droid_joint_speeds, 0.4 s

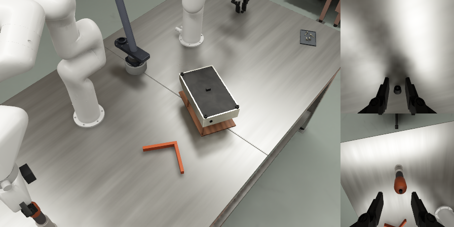R joints -1 2 -54 113 2 66 -136, 340 -718 246, 0 0 -100, -99 16 0, 55. L joints -35 11 -48 146 31 32 49, 108 696 27, 13 -5 -99, 35 94 0, 32. Camera 857 -725 1065, -41 46 -79, 74 67 0

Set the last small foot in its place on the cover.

[0.00, 0.00, 0.00, 0.00, 0.00, 0.00, 0.00, 0.38, 0.00, 0.01, 0.01, -0.01, 0.01, 0.00, -0.01, 0.64]
